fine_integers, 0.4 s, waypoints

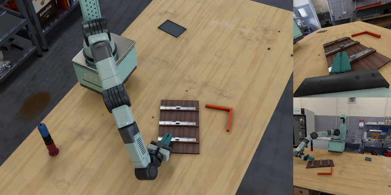R 448 -185 50, -6 98 -19, 100 7 0, 5. Camera 917 -1001 1465, -37 53 -77, 86 51 -6
44822,-18471,4973,-12926,-13859,-10707,499

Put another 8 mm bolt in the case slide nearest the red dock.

44823,-18482,4427,-12927,-13857,-10705,337
